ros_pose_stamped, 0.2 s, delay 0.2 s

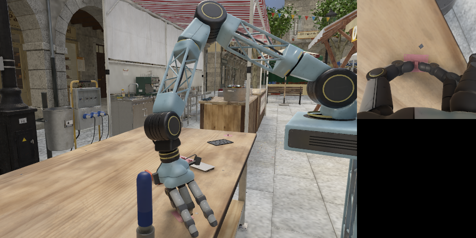R 425 421 772, -17 -12 -98, -85 52 8, 9, tips 0 -18 158, 30 125 157, 0 14 160, -30 125 157. Base. Camera 82 1012 1177, 51 -84 -16, -86 -52 0
pose: {position: {x: 0.4252, y: 0.4215, z: 0.7717}, orientation: {x: 0.488, y: -0.867, z: 0.013, w: 0.104}}
gripper: {position: 0.0086}
thumb: {thumb_x: 0.0000, thumb_y: -0.0178, thumb_z: 0.1583}
index: {index_x: 0.0303, index_y: 0.1246, index_z: 0.1569}
middle: {middle_x: 0.0000, middle_y: 0.0141, middle_z: 0.1603}
ring: {ring_x: -0.0303, ring_y: 0.1245, ring_z: 0.1569}
base: {forward: 0.0000, left: 0.0000, turn_left: 0.000}

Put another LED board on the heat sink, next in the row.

gripper: {position: 0.0005}
thumb: {thumb_x: 0.0000, thumb_y: -0.0151, thumb_z: 0.1573}
middle: {middle_x: 0.0000, middle_y: 0.0080, middle_z: 0.1593}
ring: {ring_x: -0.0303, ring_y: 0.1237, ring_z: 0.1576}
